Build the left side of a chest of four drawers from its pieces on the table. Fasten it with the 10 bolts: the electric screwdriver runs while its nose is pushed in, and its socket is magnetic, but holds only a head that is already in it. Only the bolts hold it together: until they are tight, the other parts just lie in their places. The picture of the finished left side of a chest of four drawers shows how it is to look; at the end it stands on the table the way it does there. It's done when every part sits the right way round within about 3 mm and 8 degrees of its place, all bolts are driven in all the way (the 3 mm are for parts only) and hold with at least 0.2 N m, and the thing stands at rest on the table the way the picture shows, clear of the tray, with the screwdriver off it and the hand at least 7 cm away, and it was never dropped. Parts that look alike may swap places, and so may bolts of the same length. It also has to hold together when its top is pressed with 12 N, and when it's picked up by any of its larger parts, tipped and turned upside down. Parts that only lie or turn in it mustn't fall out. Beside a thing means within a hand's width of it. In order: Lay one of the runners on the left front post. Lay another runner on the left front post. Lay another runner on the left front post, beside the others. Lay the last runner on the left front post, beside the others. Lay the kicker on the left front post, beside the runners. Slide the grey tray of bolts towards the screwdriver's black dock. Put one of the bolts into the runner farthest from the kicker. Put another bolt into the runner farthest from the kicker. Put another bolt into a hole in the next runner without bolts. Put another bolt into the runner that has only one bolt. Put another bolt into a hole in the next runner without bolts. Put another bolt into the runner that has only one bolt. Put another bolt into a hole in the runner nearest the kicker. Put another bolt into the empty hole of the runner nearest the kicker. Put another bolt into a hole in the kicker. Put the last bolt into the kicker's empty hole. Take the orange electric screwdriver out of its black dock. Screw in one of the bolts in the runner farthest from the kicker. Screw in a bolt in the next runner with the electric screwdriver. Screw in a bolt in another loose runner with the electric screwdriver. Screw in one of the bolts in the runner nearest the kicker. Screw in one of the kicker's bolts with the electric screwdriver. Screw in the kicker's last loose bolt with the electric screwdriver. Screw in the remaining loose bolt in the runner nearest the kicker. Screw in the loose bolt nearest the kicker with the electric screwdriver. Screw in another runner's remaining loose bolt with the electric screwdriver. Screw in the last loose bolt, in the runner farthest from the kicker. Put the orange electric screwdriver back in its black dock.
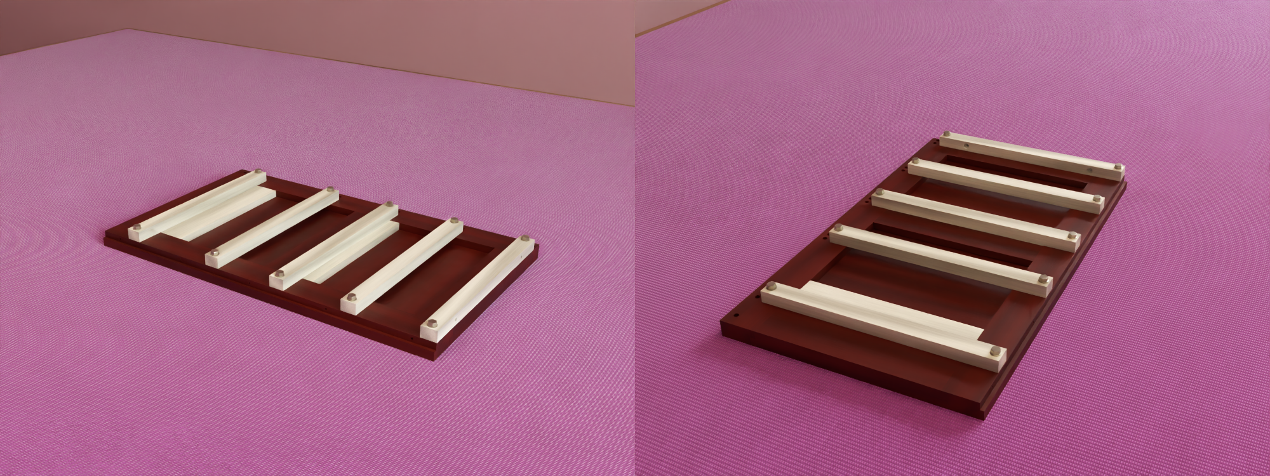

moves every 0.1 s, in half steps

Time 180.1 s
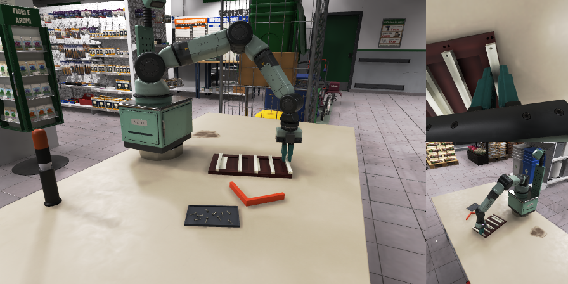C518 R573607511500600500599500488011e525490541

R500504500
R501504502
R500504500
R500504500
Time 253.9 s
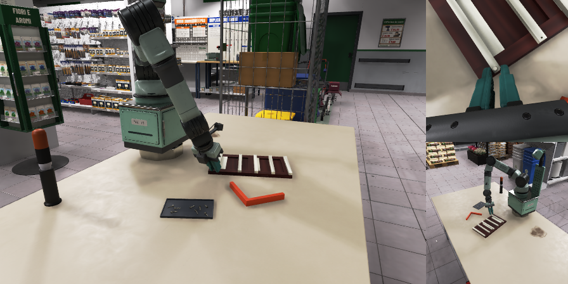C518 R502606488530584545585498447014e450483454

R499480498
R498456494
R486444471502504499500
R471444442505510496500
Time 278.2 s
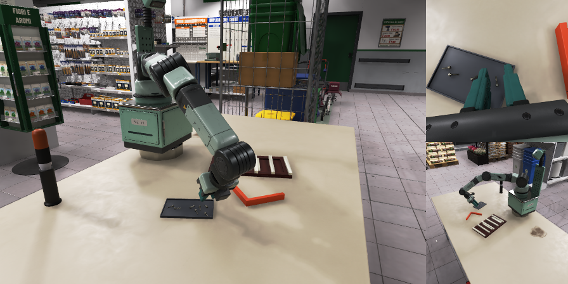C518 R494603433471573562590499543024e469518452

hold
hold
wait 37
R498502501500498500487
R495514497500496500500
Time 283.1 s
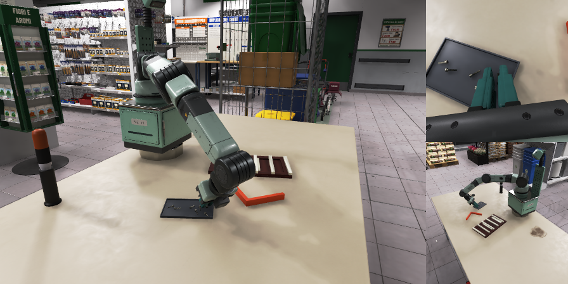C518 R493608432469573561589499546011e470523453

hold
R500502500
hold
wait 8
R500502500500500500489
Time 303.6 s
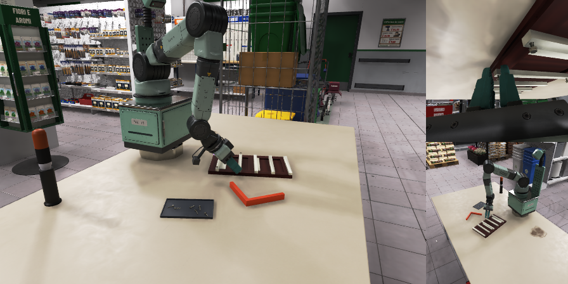C518 R522607487560577522463503593014e494480476

R499478498
R498460494500504500500
R493452479499514498500
R488458464501526497503
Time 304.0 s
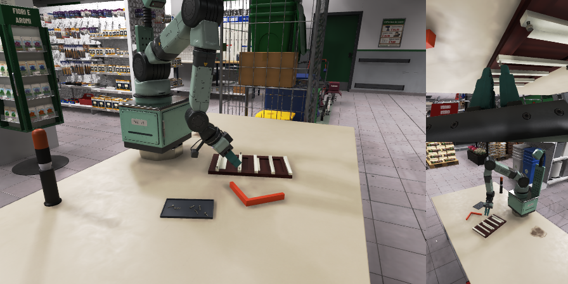C518 R521599484562576517470503595014e491473478

R486468450503534495500
R482476443503538495500
R478482438501538496495
R476488436501538496500
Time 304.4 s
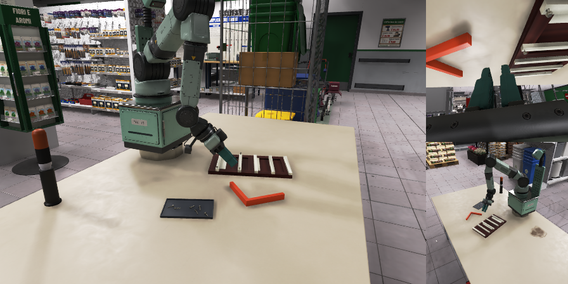C518 R517594472567574501496502600012e484469476

R477494434501538496500
R479498433501538496500
R477500434500538494500
R475500435498540494500
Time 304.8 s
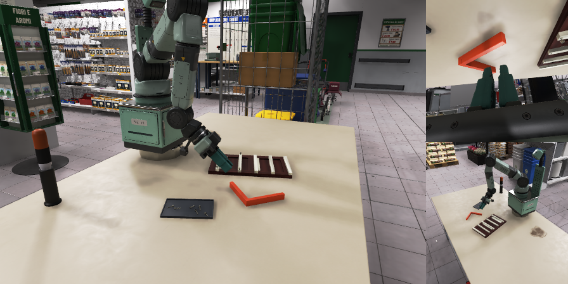C518 R512593458568571482524501597012e480470472

R476500436499538496500
R476498436499538496500e496506493
R473500435498538494500
R470502432498540494500
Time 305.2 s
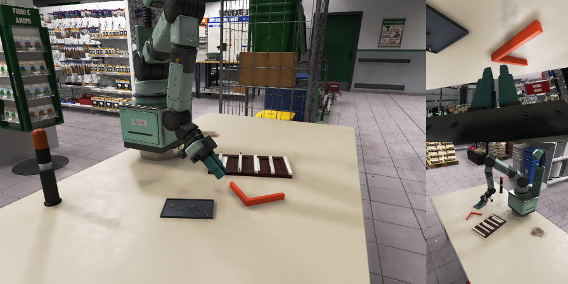C518 R506593444563569464550501587012e478471470

R470502432497540497500
R472502433497538497500
R472504438497538497500
R472508438496538495500
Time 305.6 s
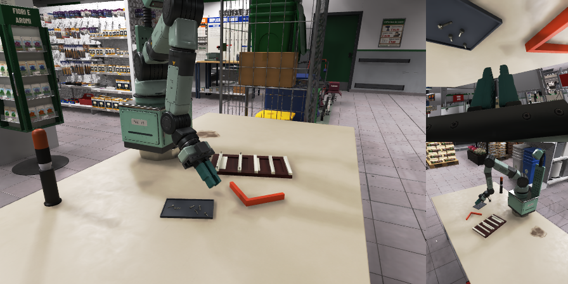C518 R500594430551567446572500569012e477473468

R472512440497538497500
R474518443497536497500
R477526455497528499500
R483532468497518499500
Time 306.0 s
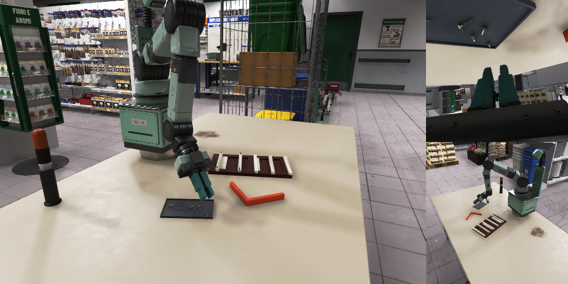C518 R495599420539565435586500551012e478479466

R491524484
hold
hold
R500500500
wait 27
R500502500
R502512499
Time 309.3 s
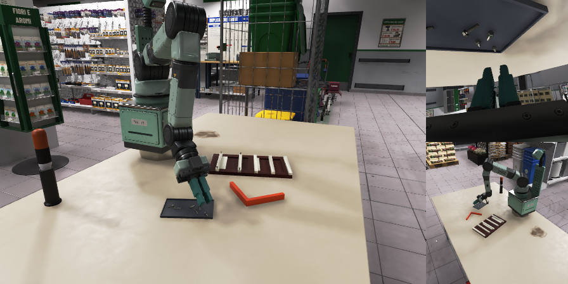C518 R494601418538564434587500550012e479482464

R504522501
R504528501
R502526499
R500522500
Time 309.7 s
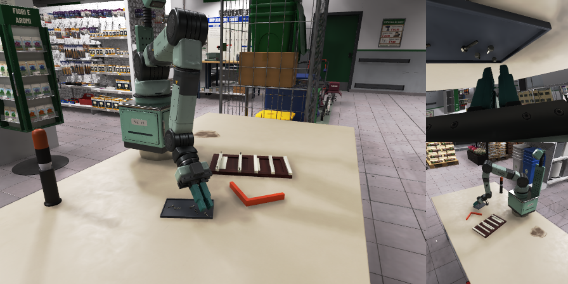C518 R495606418538564434587500550012e480487463

R501514502
R501510502
R502506499
R499504498
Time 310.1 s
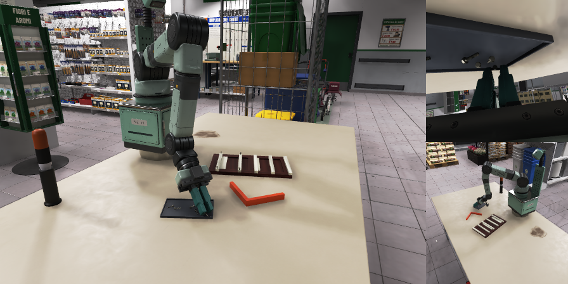C518 R495608419538564434587500550012e480490462

R499504498
hold
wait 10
R499502503
R497502505500500500488
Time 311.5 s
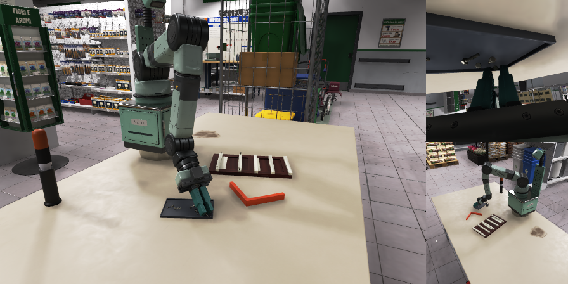C518 R495609418538564433587500550012e480490462

hold
hold
hold
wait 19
R501488502503500501500
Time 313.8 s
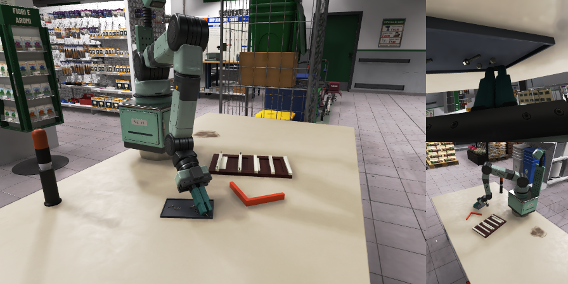C518 R494609419538564433587500550006e481490462

R504464505505498503500
R513448521510494505500
R523448547518488511500
R535456569524484517500
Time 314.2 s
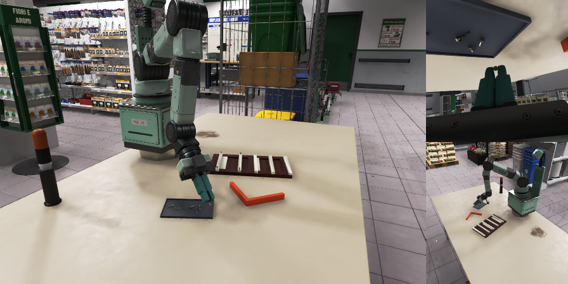C518 R497600424538570440585500553006e480478467

R543468581525482519500
R545482589526480521500
R546494590526480521500
R544498591526482523500
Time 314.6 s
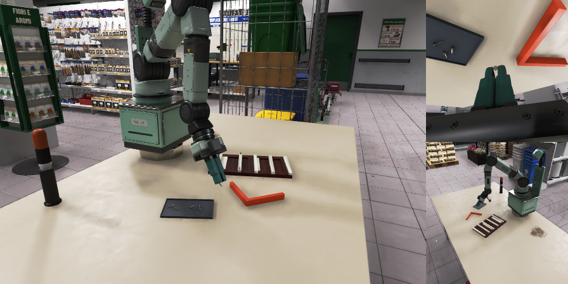C518 R506595441534585459576501565006e484465479

R542500587526482523500
R543500589524482524500
R542502587522482524500
R545500589521480525500
